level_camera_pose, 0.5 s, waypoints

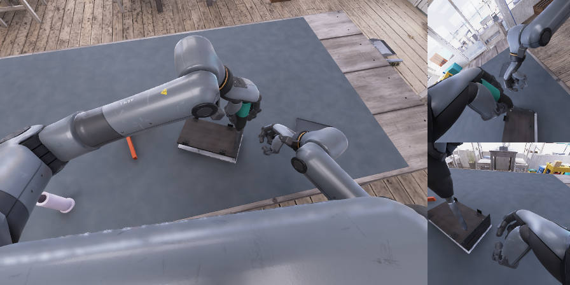R 165 606 298, -51 85 -11, 4 16 99, 3, tips 18 32 107, 25 60 109, 6 44 75, -13 40 66. L 74 443 305, 1 100 -2, -93 0 -37, 25, tips 17 -26 123, 25 -68 125, 6 -68 124, -14 -61 121. Base. Camera 690, 0 89 46, 100 0 0
R541652324449585489504516599003t500500500i500500500m500500500r500500500 L519611326501600498407500463025t500500500i500500500m500500500r500500500 B500500500

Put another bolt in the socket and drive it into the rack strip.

R542651330499599513495487599003t500501500m500500499r500500499 L518615326501600498407500463010t506460482i498524491m500516493
